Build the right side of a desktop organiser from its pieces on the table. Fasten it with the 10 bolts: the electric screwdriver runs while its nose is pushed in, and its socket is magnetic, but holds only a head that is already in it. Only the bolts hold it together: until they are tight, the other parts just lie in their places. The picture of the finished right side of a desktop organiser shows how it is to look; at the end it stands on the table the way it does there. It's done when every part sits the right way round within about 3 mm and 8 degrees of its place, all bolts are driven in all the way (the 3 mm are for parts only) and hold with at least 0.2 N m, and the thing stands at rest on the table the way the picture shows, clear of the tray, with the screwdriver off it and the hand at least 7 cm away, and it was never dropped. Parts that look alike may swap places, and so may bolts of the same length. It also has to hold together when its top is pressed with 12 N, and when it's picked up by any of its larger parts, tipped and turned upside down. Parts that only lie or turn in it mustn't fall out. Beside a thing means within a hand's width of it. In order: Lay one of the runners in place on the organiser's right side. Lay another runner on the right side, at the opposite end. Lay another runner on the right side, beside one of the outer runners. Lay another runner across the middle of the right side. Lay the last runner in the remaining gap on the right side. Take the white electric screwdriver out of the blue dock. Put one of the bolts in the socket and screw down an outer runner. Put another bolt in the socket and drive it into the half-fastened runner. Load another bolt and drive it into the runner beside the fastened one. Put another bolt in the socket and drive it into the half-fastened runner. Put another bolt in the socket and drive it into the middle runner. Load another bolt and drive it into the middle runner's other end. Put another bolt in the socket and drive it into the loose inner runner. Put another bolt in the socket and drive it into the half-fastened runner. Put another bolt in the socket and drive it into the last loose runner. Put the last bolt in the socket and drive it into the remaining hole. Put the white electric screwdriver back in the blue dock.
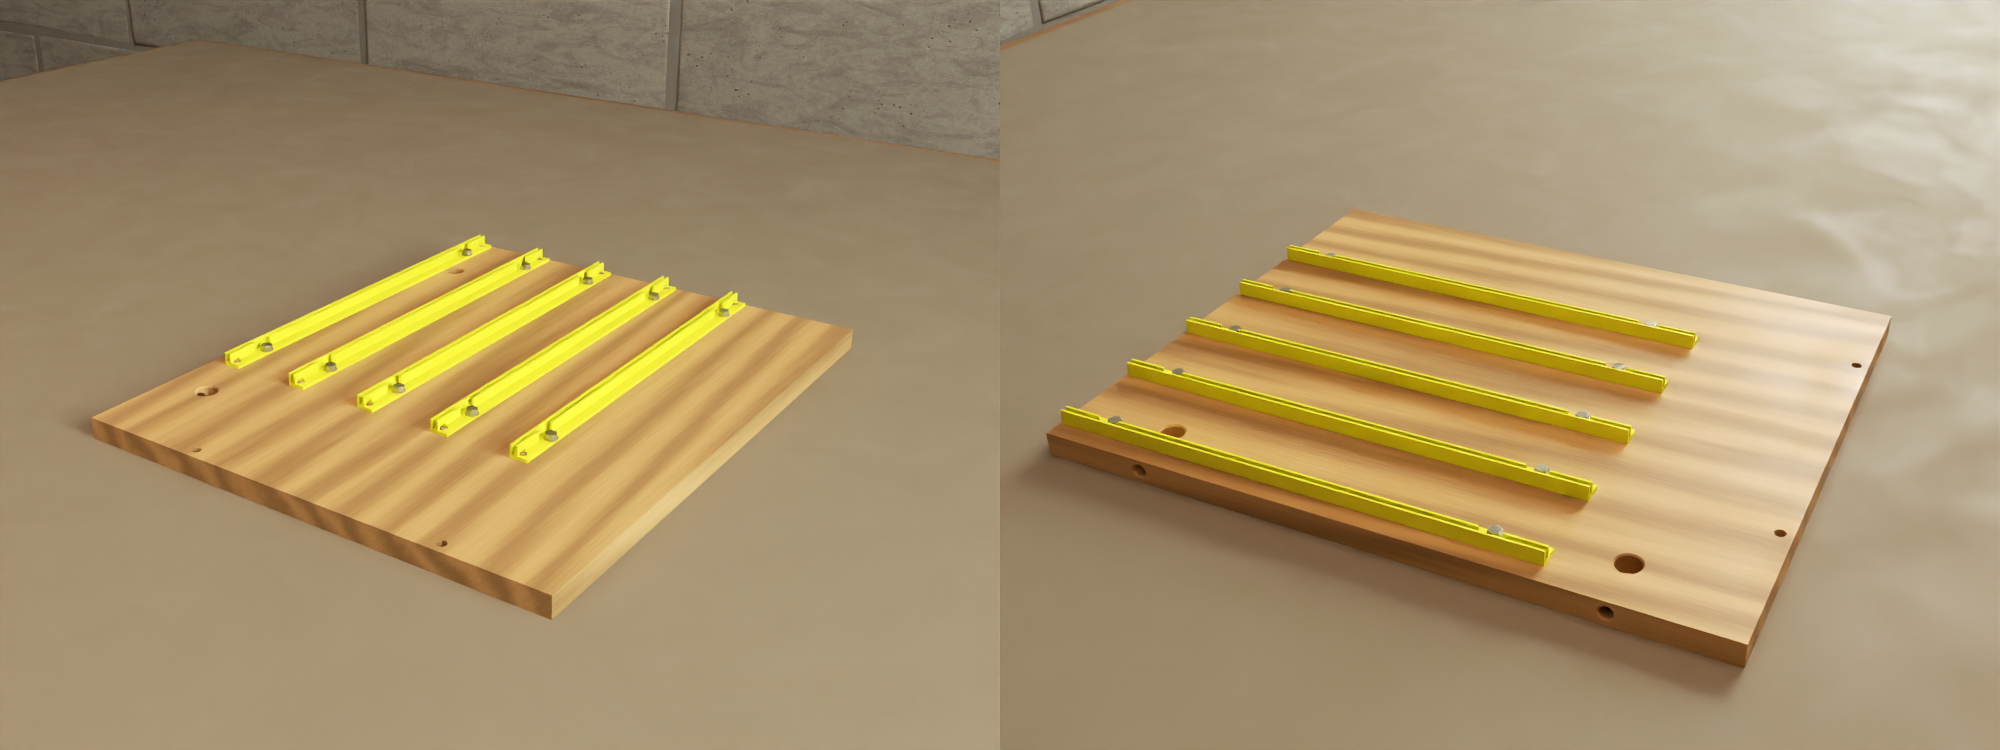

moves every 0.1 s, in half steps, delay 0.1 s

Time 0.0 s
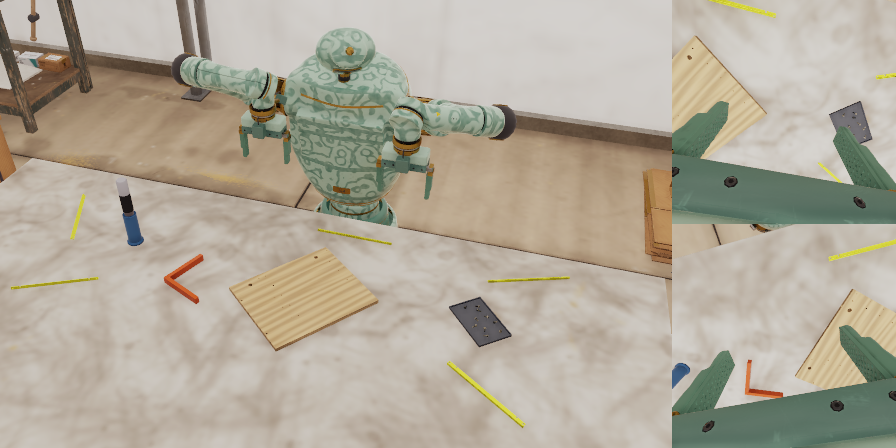C538 R456747637500600500595500469110e401702682 L547746594501600499595499470110e608712625

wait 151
R507502500500504500495
R520510500500512500500
R544522498500526500484 L500498503
R568534496500540500500 L500498503
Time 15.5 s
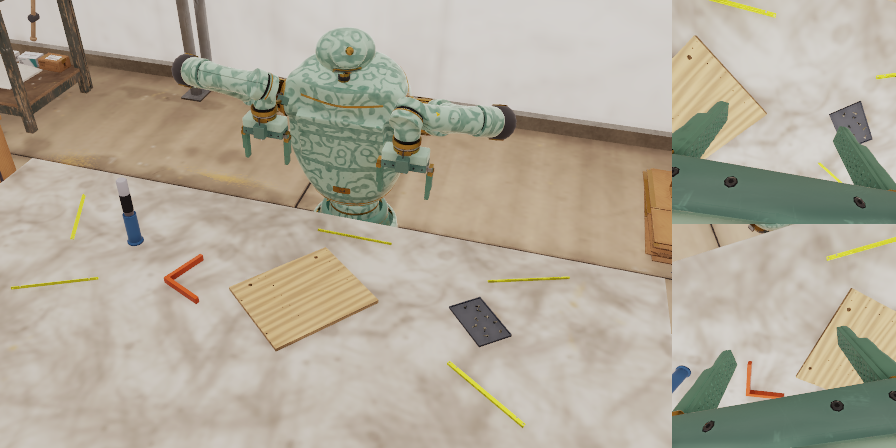C538 R459749637500600501593501463092e403703679 L546746594501600499595499470110e608712625

R585544494500550500484
R592550491500554500500
R597552490498556499484
R597552490498558499500
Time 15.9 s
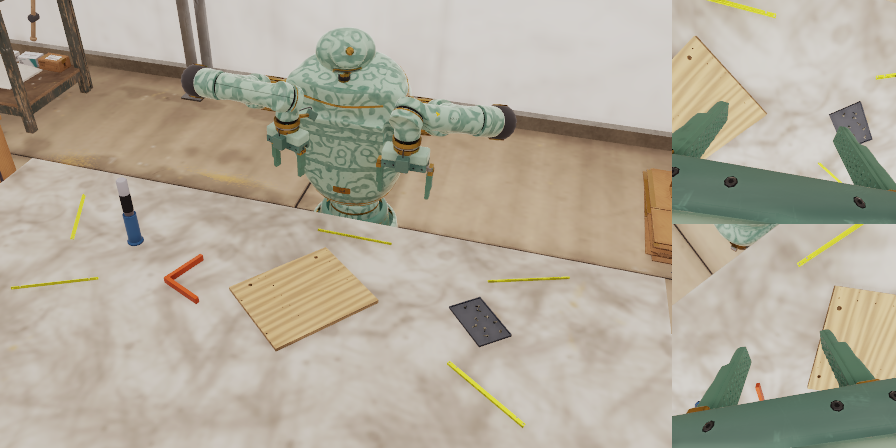C538 R476758635499600501574502433060e414707666 L547746594501600499595499470110e608712625

R596554492498558499486
R594552491498556499500
R596552492498556499487
R594550491498558499500
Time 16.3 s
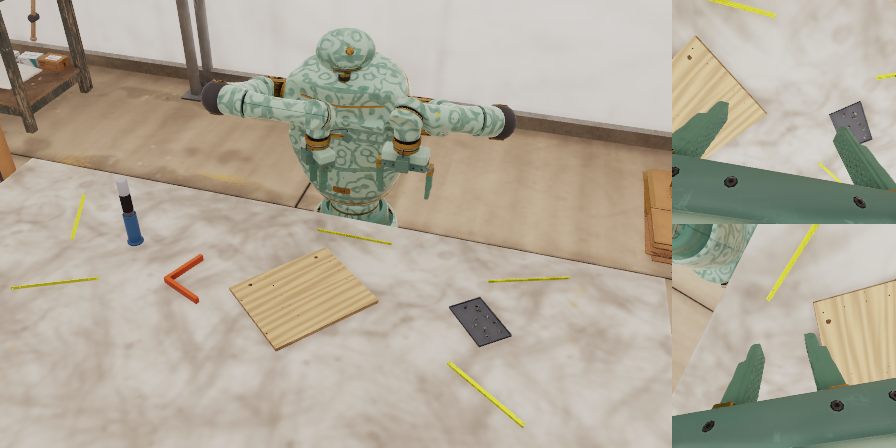C538 R496769633499600501541502409031e430714654 L546746594501600499595499470110e608712625

R594552491498558499500
R594552491498556499500
R593552492498556499500
R590550493498554499500
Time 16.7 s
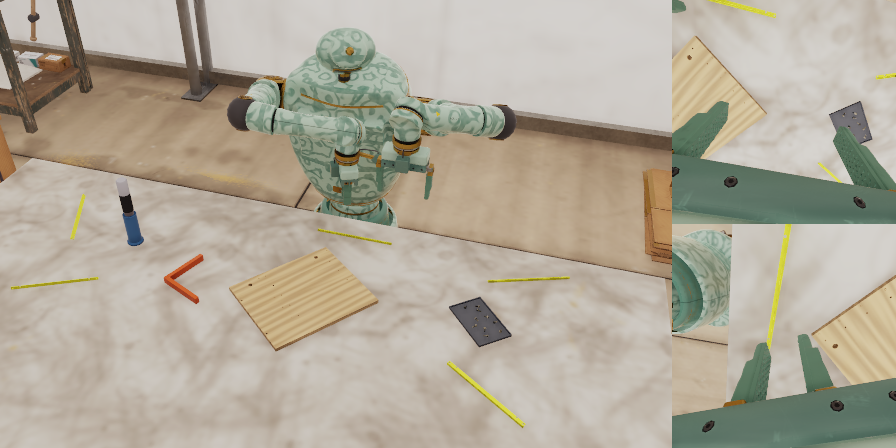C538 R516780631499600501501502400030e449722648 L547746594501600499595499470110e608712625

R578542493497546498500
R555530496497534498500
R530516497498520499500
R511506498
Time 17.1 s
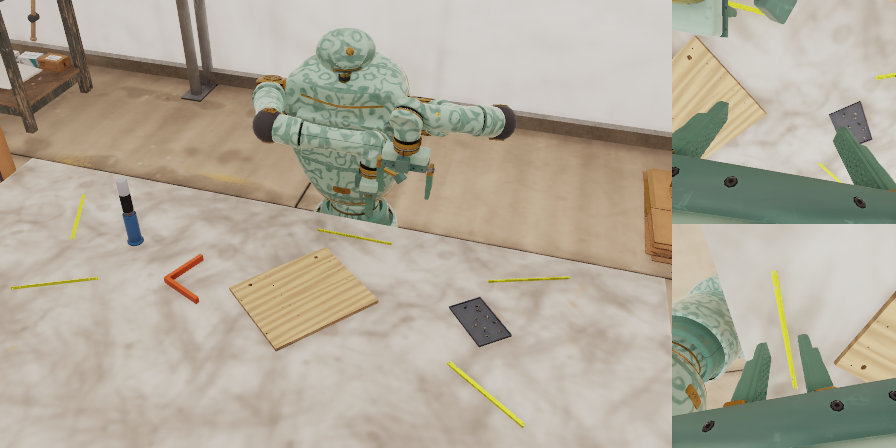C538 R530788630499600501472501404030e461728647 L547746594501600499595499470110e608712625

R503500500498502499500
hold
hold
hold
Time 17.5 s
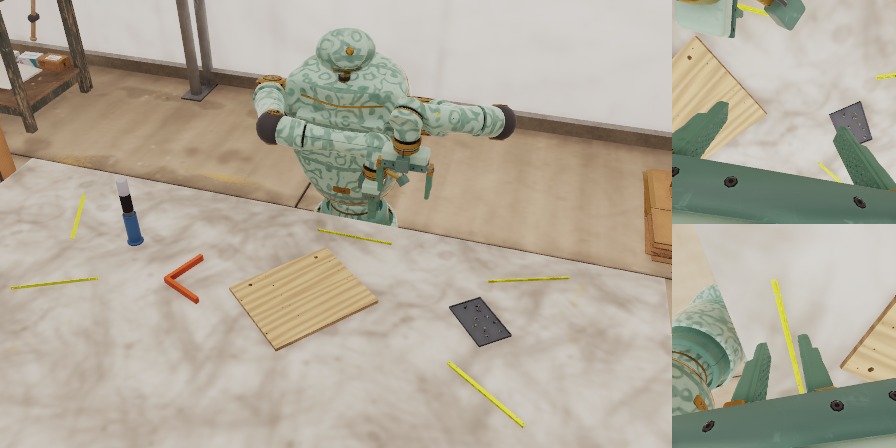C538 R531789629500600500470500405030e461728647 L547746594501600499595499470110e608712625

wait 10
R500504500
R502518501
R500536503
R500556503
